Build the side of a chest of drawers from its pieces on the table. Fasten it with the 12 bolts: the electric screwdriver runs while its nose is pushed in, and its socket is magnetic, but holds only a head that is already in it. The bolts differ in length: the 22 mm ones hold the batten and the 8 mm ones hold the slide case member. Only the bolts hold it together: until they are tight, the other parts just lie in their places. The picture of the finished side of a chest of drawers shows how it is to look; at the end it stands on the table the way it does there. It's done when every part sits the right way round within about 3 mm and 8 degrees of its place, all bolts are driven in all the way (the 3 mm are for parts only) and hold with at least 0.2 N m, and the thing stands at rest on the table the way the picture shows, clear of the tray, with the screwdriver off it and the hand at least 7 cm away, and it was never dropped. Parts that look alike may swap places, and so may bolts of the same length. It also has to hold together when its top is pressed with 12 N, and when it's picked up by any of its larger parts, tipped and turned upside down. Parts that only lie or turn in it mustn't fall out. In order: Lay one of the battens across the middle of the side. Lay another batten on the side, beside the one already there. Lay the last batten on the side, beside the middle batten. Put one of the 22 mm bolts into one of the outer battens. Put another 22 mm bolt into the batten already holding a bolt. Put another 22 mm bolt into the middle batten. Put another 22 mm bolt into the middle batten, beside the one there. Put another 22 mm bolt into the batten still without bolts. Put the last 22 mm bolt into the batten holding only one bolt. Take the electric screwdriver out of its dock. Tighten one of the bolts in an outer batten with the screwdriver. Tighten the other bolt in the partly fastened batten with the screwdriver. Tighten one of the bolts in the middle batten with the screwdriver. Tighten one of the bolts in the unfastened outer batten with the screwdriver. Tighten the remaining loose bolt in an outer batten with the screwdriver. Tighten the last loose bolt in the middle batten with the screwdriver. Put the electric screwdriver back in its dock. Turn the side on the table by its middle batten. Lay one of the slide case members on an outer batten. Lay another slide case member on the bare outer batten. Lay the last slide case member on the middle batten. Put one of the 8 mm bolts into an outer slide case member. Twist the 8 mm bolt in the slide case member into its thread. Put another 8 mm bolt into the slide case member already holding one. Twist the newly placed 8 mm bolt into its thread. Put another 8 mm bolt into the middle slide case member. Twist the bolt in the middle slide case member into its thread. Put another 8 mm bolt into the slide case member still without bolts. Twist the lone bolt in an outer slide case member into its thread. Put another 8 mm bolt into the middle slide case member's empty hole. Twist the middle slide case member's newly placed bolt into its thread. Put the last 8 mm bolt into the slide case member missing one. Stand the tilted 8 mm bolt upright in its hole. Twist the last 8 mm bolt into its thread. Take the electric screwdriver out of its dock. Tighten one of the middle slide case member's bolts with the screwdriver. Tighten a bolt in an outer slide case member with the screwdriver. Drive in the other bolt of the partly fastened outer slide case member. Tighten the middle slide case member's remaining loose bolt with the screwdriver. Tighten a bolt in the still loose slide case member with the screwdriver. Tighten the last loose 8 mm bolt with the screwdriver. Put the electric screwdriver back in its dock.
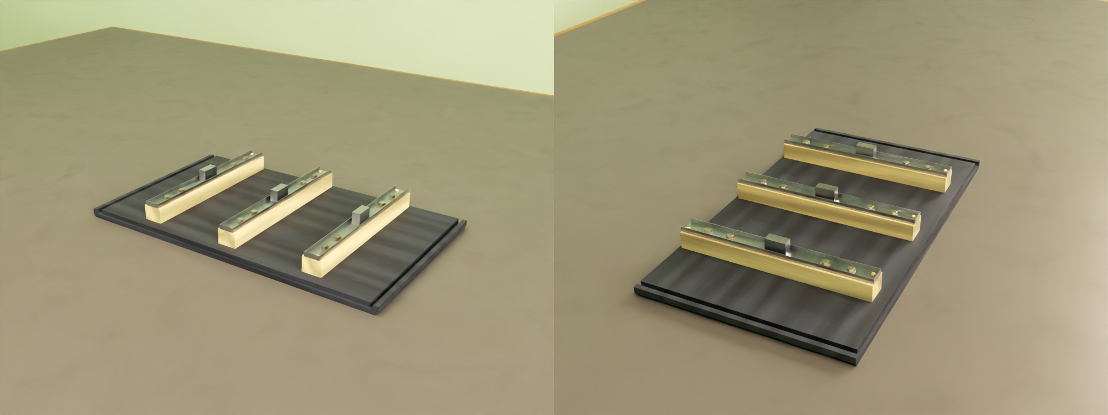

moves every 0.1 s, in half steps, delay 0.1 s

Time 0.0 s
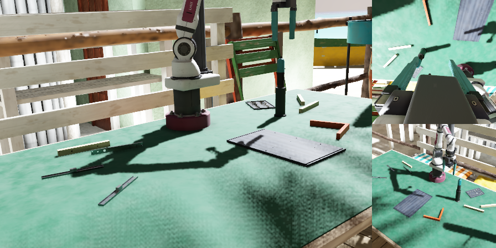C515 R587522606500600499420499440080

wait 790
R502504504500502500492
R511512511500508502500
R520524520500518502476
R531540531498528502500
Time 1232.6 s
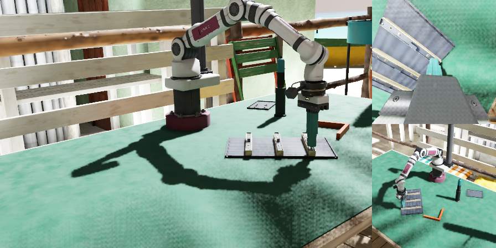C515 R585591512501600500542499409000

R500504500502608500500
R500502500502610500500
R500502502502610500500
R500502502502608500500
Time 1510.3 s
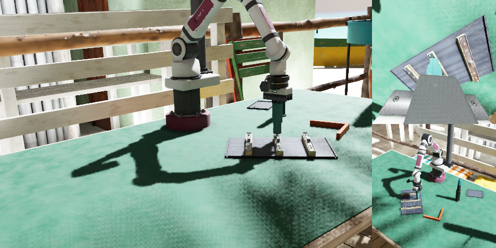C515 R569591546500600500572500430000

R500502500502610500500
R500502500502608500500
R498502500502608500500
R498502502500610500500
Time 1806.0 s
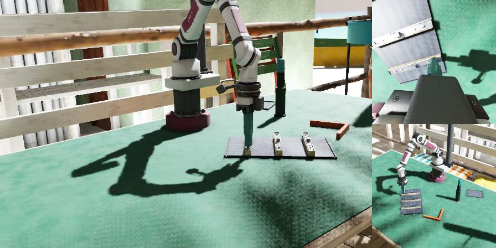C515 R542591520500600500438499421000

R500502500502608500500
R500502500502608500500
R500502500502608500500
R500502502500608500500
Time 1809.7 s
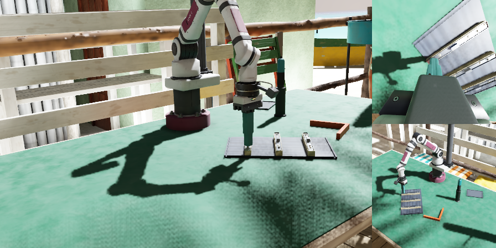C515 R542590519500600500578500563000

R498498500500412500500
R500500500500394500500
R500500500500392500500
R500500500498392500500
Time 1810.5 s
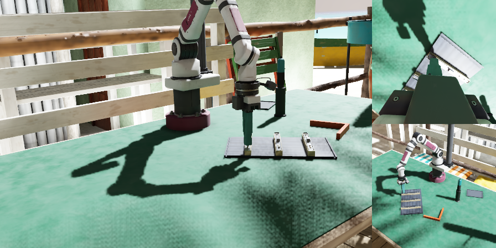C515 R542590519500600500456500590000

R500500500500392500500
R500500500500392500500
R500500500500392500500
R500500500498392500500
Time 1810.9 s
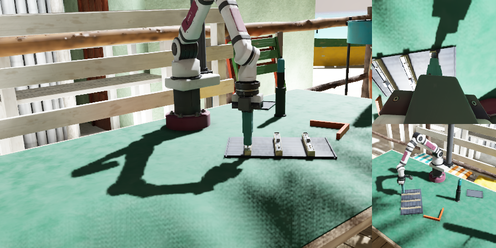C515 R542590519500600500408500540000

R500500500498392502500
R500500500500392502500
R500502500500392502500
R500500500500392500500
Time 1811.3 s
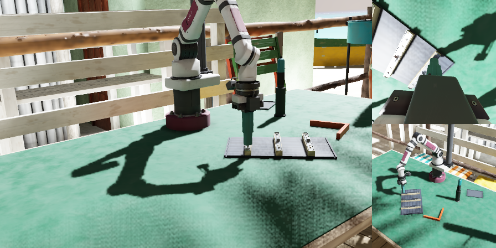C515 R542590519500600500412500453000

R500500500500402500500
R500502500498442500500
R500504500498480500500
R500504500
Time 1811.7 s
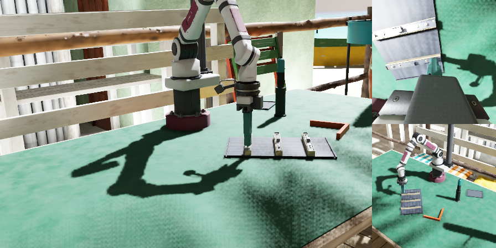C515 R542590520500600500458500409000

R500504498
hold
R500502500500510500500
R500502500500548500500
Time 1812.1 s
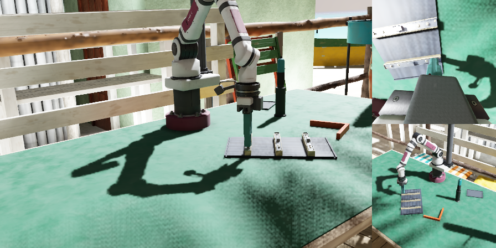C515 R542591519500600499460500409000

R500502500500588500500
R500502500502606500500
R500502500502610498500
R500502500500610498500
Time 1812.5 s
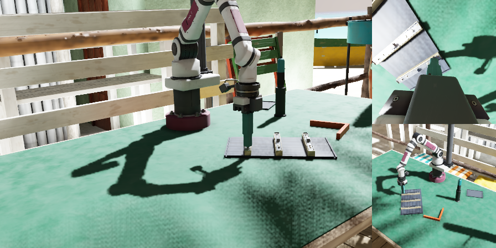C515 R542591519500600500419499442000

R500502502500610500500
R500502502502608500500
R500502500502608498500
R500502500500610498500
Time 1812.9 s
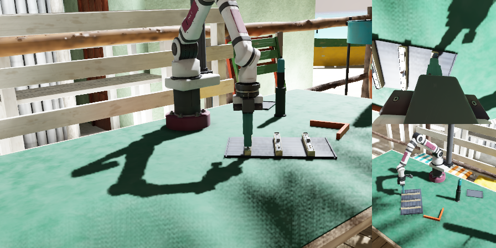C515 R542591519499600500402500518000

R500502500500610500500
R500502500500608500500
R500502500500608500500
R500502500502608498500
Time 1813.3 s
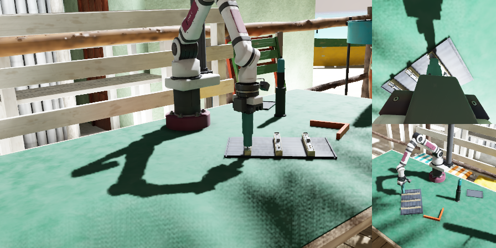C515 R542591519499600500445500583000

R500502500502610498500
R500502500500610500500
R500502500500608500500
R500502500500608500500
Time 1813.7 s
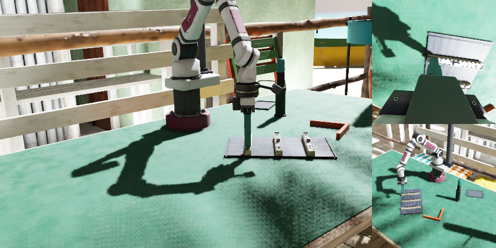C515 R542591519500600500522500598000

R500502500500598500500
R500502500500560500500
hold
hold
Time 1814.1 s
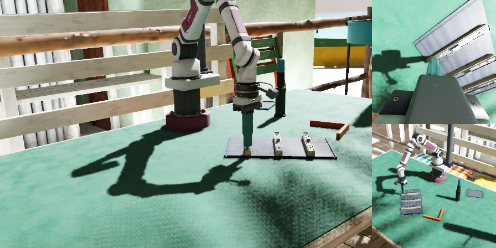C515 R542591519500600500575500566000

R500502500500500500500
hold
hold
hold
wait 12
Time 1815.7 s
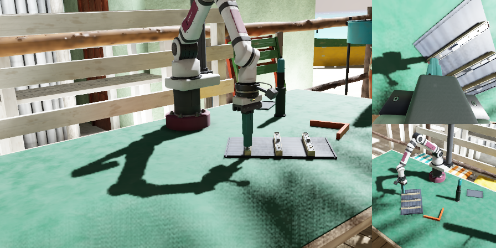C515 R542591519500600501578500563000

hold
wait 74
R500500500
R502496500
R502490500
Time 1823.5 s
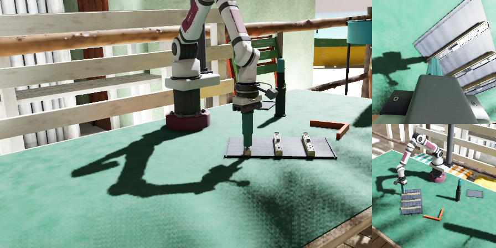C515 R542591519500600501578500563000

R502474500
R504460504500494500514
R518452516498478500500
R535450528496460498531
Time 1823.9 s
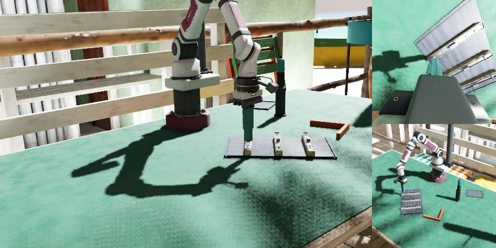C515 R542586520500600500577500564000

R548454537496448498500
R555460544496442500521
R555462546496440500500
R553464549496438498506
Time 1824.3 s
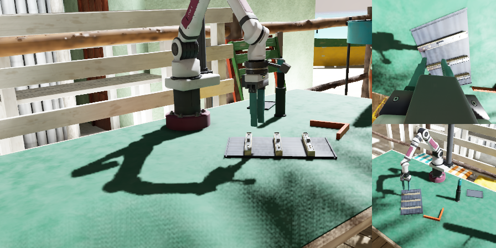C515 R552576527501600496550503587043

R551464549494438499500
R552466551494440501500
R550466553496440500500
R546466557496438500500
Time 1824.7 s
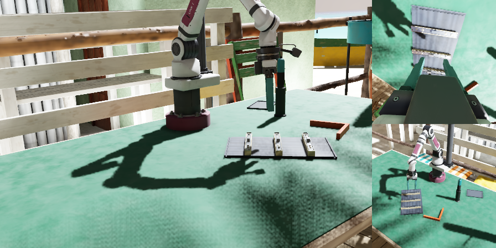C515 R563568537503600492508508599049

R545468562494438499500
R541468562494440499504
R539470560494440501500
R537470560494440501500
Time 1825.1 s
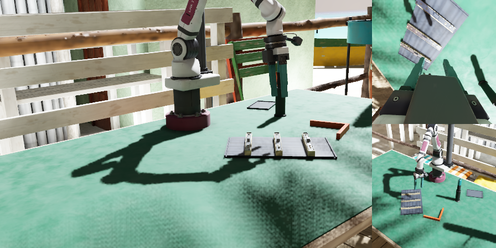C515 R572561550507599489464513592049

R535468563494440501500
R533468561494438501497
R531470561492438501500
R527474563492440499500
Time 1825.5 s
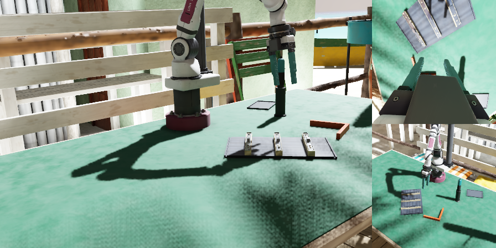C515 R579554562511599487427517567053

R523474568494440501500
R519474568492440501500
R517474567492438501500
R513476565492438501500
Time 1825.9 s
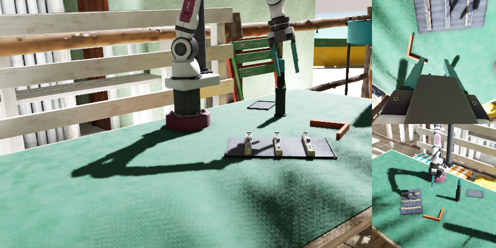C515 R584548576516598486406520528050

R509480565492440501500
R507482566490440501500
R507480566490440501500
R505478566490440501500
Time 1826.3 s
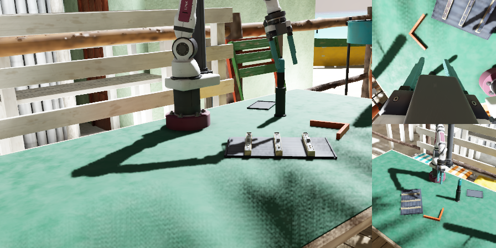C515 R586543590522597487403519483050

R503480568490440501500
R501482568490440499500
R499482566490440499500
R495482565488440501500
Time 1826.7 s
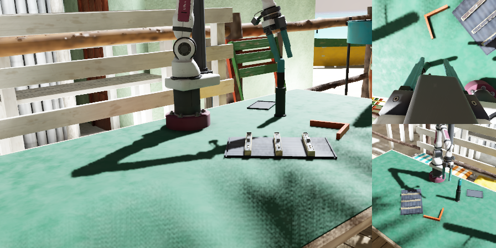C515 R587539602526596488417516447050

R491484565488438501500
R489486564490438499500
R489486564490440499500
R488492562488442499500
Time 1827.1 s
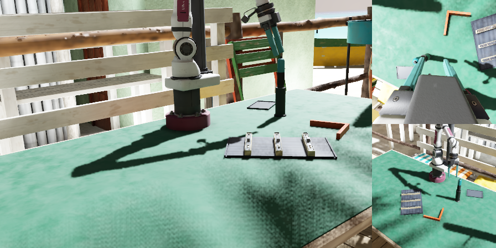C515 R585535617531595493453508412050

R494510555488448499500
R505534546492458499500
R521564528496474498500
R531588511
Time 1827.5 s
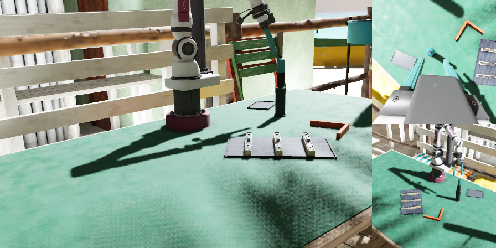C515 R584536628534594496485501401050

R534594502
R530588501
R522566498
R514542497
